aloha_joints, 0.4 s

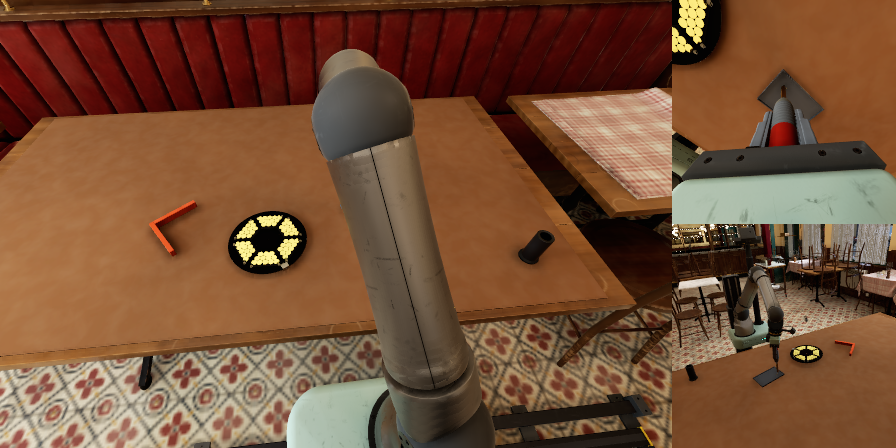R joints -24 35 -29 87 12 65 112, 595 22 135, -5 -9 -99, 88 -48 0, 30. Torso joints 407. Base. Camera 9 141 654, 63 -7 -77, -12 -99 0
[-0.426, 0.613, -0.514, 1.518, 0.212, 1.133, 1.958, 0.27, 0.407, 0.000, 0.000, 0.000]

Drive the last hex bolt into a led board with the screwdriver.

[-0.366, 0.561, -0.396, 1.564, 0.116, 1.051, 1.481, 0.00, 0.407, 0.000, 0.000, 0.000]
